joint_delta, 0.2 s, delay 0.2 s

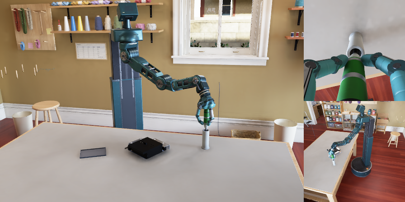R joints -32 58 49 -14 -68 -158, 639 318 923, 3 2 -100, -98 -18 -3, 24, tips 0 -20 153, 18 10 152, -18 10 152. Torso joints 619. Base. Camera 2024 -388 1548, -92 25 -30, 28 96 -3

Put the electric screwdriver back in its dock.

R499486474495540512485t502528484i473472477m524484483 B500500500
